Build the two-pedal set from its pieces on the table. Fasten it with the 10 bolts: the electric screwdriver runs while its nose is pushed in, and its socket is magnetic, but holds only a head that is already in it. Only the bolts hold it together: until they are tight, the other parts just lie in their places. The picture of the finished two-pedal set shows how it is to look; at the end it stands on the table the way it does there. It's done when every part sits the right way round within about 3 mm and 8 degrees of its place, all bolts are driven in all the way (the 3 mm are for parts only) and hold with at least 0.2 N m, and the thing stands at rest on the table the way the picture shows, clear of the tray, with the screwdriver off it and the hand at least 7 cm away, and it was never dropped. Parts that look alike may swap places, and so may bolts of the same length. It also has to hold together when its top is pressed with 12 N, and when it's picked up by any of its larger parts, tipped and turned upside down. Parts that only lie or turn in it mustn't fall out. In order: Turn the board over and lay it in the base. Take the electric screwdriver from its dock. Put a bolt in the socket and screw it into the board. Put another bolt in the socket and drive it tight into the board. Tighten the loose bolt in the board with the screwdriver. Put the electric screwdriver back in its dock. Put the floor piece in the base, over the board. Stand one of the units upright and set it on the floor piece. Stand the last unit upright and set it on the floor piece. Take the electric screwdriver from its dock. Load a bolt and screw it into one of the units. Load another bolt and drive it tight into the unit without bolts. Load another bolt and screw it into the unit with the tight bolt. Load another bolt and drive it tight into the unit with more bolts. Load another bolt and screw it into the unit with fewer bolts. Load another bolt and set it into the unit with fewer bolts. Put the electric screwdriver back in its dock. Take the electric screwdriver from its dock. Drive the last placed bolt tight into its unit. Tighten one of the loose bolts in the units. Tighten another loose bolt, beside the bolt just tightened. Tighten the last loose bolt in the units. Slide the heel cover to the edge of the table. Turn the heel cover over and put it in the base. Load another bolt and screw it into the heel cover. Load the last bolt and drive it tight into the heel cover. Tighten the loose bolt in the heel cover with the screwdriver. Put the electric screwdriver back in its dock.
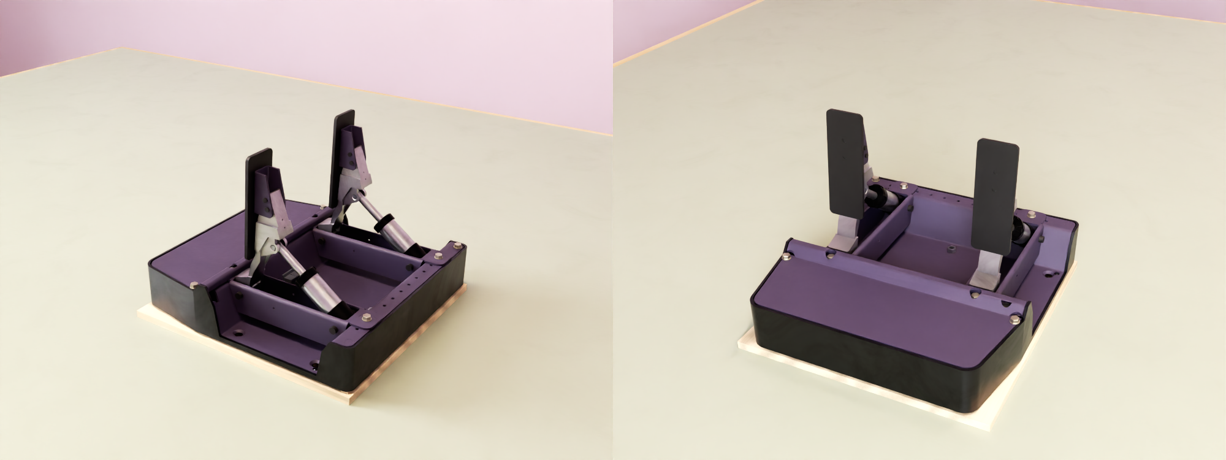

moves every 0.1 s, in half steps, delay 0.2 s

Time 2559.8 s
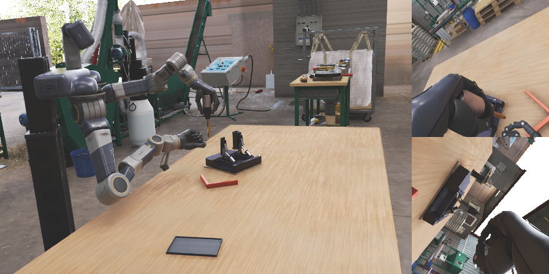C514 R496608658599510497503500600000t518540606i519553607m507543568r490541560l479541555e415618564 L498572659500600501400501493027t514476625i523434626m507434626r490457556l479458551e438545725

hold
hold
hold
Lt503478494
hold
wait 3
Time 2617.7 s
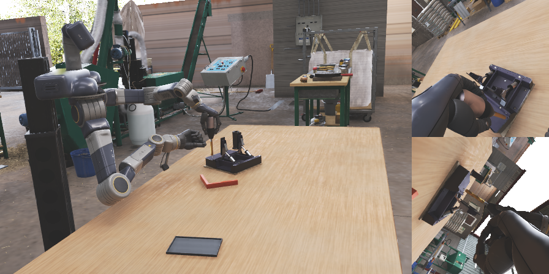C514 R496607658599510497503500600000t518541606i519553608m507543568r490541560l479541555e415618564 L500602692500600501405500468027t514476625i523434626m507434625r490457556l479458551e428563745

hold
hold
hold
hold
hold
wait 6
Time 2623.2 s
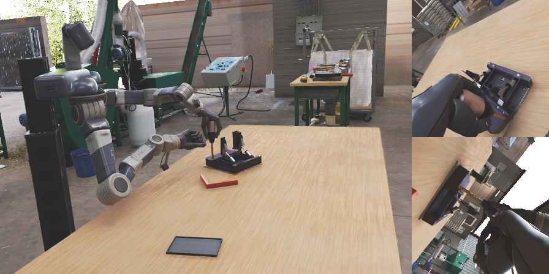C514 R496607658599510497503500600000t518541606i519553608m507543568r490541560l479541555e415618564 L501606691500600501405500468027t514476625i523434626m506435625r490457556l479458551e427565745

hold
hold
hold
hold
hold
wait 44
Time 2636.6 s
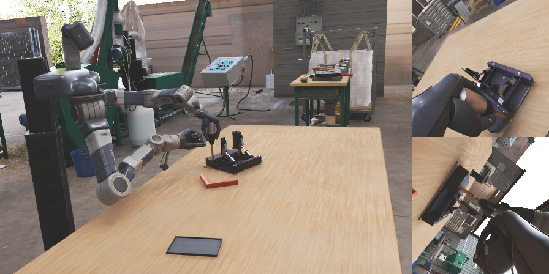C514 R496607658599510497503500600000t518541606i519553608m507543568r490541560l479541555e416618564 L501608692500600501406500467025t523476625i522434626m505439624r490457556l479458551e427566745

Lt500461484m500516493
hold
hold
Li497520493
hold
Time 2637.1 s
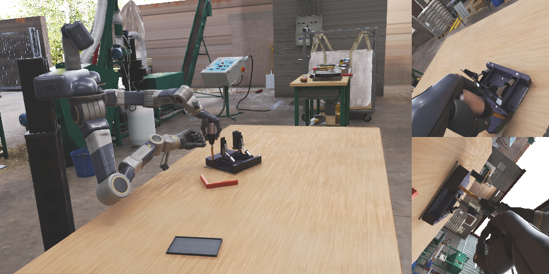C514 R496607658599510497503500600000t518541606i519553608m507543568r490541560l479541555e416618564 L501608691500600501405501468026t514476624i524435625m506435625r490457556l479458551e427567745

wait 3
Lt503462485i498519493m500516493
L498506499t502467488i498517494m500514494
L498504499t502470490i498516495m500512495
L498500499t502472491i498514495
L498496499t502477494i498512497m499510497
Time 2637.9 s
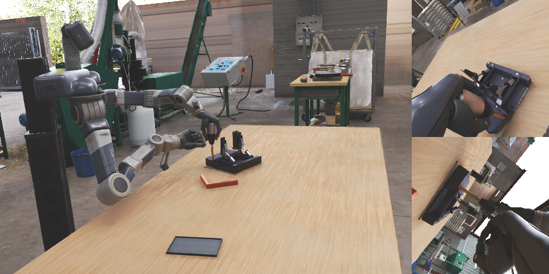C514 R496607658599510497503500600000t518541606i519553608m507543568r490541560l479541555e416618564 L501608691500600501405501468026t513476624i524435625m507435625r490457556l479458551e427567745

Lt501490498i499505499m500504499
L496500501t500500499i500499500m500499500
Lt500501500i500498500m500498500
Lt500502500i500497500m500497500
Lt500503500i500496500m500496500
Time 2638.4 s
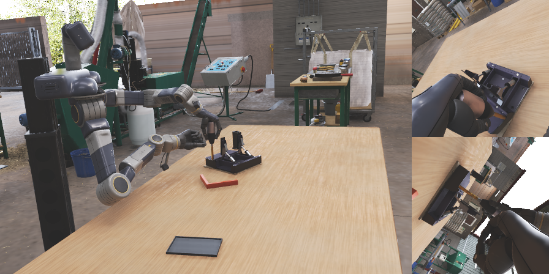C514 R496607658599510497503500600000t518541606i519553608m507543568r490541560l479541555e416618564 L501607691500600501405501468029t513478624i524434626m507434626r490457556l479458551e427566745

Lt502498500i500504500m500503500r500503510l500503508
Li500506500m500506500
Lt502498500m500506500
L496500499t501496500i499503499m500501499
Lt502487498i499505498m499503498r500500499l501499499
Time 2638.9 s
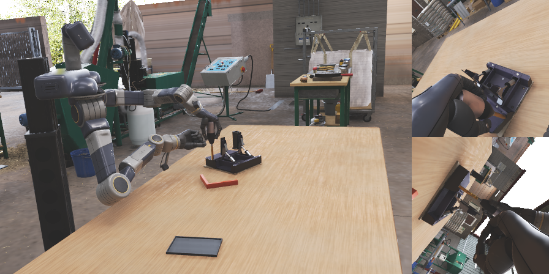C514 R496607658599510497503500600000t518541606i519553608m507543568r490541560l479541555e416618564 L501608691500600501405500468030t514479624i524434626m507434626r490460565l478461558e427566745

Lt502480495i498508497m499507496r500500497l501499497
L498498499t502478494i498511497m499509496
L500498500501500498500i498512497m500510497r500500497l500500498
Lr500500497l500500498
Lm500509497l500500498
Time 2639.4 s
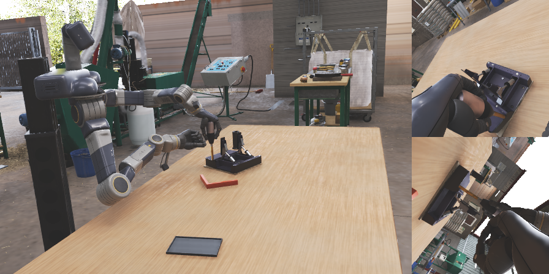C514 R496607658599510497503500600000t518541606i519553608m507543568r490541560l479541555e416618564 L500608691500600501405500468027t514477624i524434626m506434625r490460564l479460557e427566745

Lr500500497l501499498
L498494499r500499497l501499498
L498486499l500499498e502488501
L498472499r500499497l500500498
L497458501l500499498
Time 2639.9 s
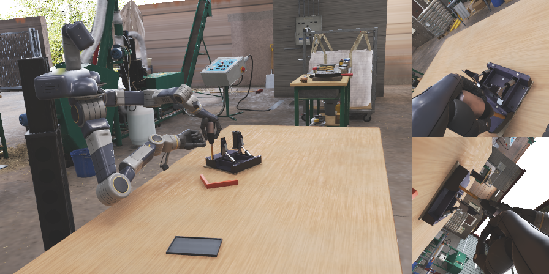C514 R496607658599510497503500600000t518541606i519553608m507543568r490541560l479541555e416618564 L501608691500600501405501468027t514477624i524435626m506435625r490460560l479460554e427566745

L496460501t501479495r500499498l500499499
L496470499
L498482499r500499499
Lt502478494r500499499
L498496499
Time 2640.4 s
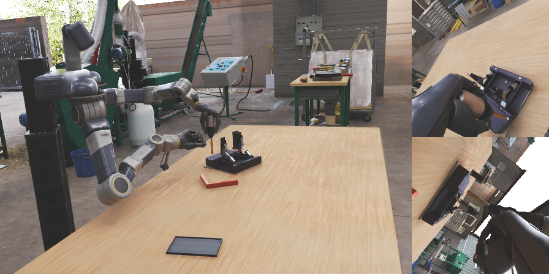C514 R496607658599510497503500600000t518541606i519553608m507543568r490541560l479541555e416618564 L500600691501600501405501468027t514477624i524435626m506435625r490458557l479458551e428562745

Lr500499499
Li499511497
hold
hold
hold
hold
